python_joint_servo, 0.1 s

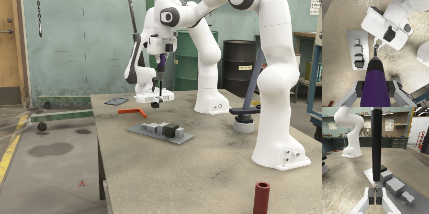R joints -12 27 9 145 76 88 9, 387 -168 884, -17 98 0, 98 17 0, 3. L joints 48 10 11 105 -2 64 11, 384 -155 1092, 1 -1 -100, -75 -66 0, 37. Camera 793 1524 1346, -23 -93 -27, -97 23 1
right.servo_j([-0.209, 0.471, 0.158, 2.538, 1.322, 1.534, 0.150])
right.gripper.move(0.003)
left.servo_j([0.834, 0.182, 0.188, 1.840, -0.039, 1.117, 0.187])
left.gripper.move(0.037)

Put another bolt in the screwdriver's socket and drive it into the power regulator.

right.gripper.move(0.006)
left.servo_j([0.831, 0.189, 0.187, 1.850, -0.041, 1.099, 0.186])
left.gripper.move(0.000)
